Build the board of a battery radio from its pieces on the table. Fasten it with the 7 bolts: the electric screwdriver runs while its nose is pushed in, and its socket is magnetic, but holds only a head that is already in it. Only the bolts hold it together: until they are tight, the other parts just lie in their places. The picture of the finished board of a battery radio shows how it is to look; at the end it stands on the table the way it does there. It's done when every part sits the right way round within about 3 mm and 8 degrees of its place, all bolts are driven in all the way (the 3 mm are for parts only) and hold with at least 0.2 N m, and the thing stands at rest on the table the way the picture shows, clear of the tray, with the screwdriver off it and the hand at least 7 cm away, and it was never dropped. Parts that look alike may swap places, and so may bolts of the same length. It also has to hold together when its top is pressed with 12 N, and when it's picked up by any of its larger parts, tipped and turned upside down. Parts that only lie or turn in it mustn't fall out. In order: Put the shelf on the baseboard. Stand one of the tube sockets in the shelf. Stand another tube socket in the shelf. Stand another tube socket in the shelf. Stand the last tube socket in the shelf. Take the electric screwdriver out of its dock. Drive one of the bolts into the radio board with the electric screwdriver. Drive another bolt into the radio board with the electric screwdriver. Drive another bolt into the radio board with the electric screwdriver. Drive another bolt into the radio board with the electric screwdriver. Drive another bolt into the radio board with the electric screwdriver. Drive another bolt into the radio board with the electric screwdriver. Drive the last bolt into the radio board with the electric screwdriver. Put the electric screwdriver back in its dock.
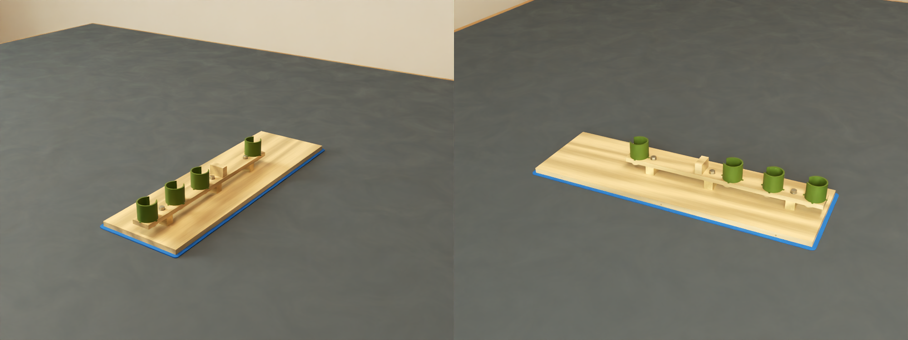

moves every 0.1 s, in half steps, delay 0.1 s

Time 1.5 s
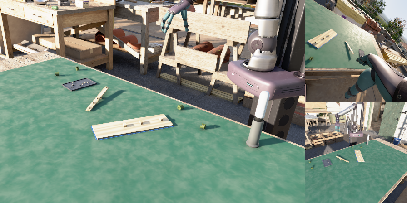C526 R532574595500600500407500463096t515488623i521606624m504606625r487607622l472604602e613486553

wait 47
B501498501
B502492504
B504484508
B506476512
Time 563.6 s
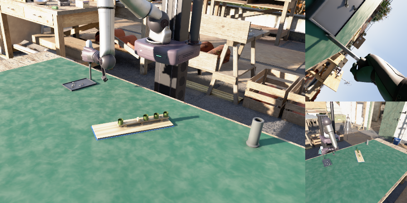C526 R425618625501504600400507500000t535564602i520538568m505537568r491532564l478530561e450525594

Rt499503498
hold
Rt499501499
hold
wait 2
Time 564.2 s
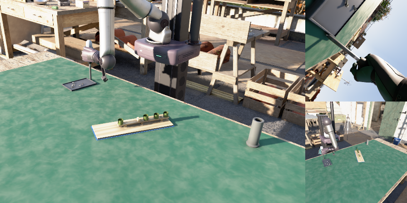C526 R425618624501504600400507500000t535564603i520538568m505537568r491532564l478530561e450525594

Rm500508488
hold
hold
Ri501508488
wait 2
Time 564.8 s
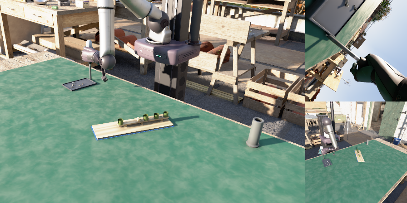C526 R425618624501504600400507500000t535564603i520538568m505537568r491532564l478530561e450525594

hold
hold
hold
hold
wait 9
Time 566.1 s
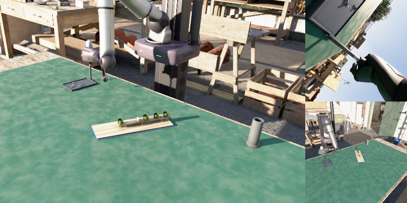C526 R425618625501504600400507500000t535564603i520538568m505537568r491532564l478530561e450525594

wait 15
Ri500508488
hold
hold
hold
Ri501508488
Rt499502499
hold
Rt499503498
hold
hold
Ri502508488
hold
Rt499503498
Rt499501499
hold
Rt500501500
hold
hold
hold
hold
hold
Ri501508488
hold
hold
hold
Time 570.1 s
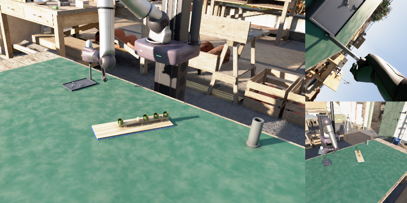C526 R425618625501504600400507500000t535564603i520538568m505537568r491532564l478530561e450525594

hold
R503498501t499502498
R503498501500500500500t498502498
hold
R505498502502502499500
R510500502500514500500t499501500
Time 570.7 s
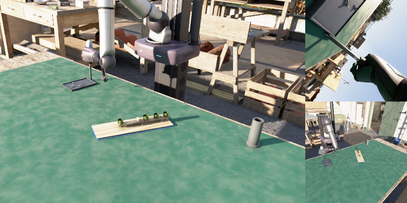C526 R425618624501503600400507500000t535564602i520538568m505537568r491532564l478530561e450525593

R517500502500530500500t500501500
R521502502499542498500e495510496
R526502502499548498500l500509489e500510487
R527500500499548498500
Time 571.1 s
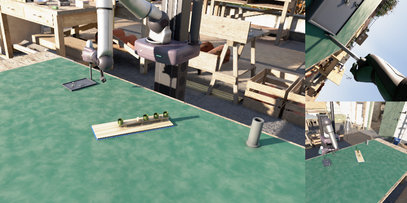C526 R427618625512503599401507512000t535564603i520538568m505537568r491532564l478530561e449526593

R528500497499548498500t499502499
R527500495502548499500e496516493
R527498495502550499500l500509488e500516487
R526498493501550497500
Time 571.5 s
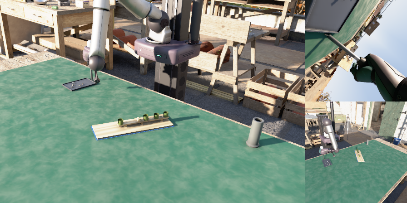C526 R432618624537504593407507537000t535564603i520538568m505537568r491532564l478531562e448527592

R525498492501550497500e498516488
R522498491499550498500e499518485
R519500488500550500500
R518500486500550500500t498503498
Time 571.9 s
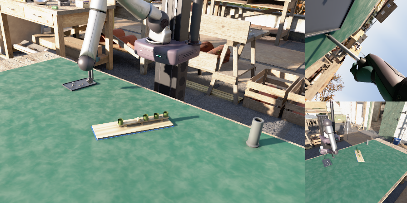C526 R437618622560503580420508560000t535564603i520538568m505537568r491532564l478531562e448529591

R515500485500546500500i500508488
R512498489500534500500
R508496494t499503498m501508487
R505492497
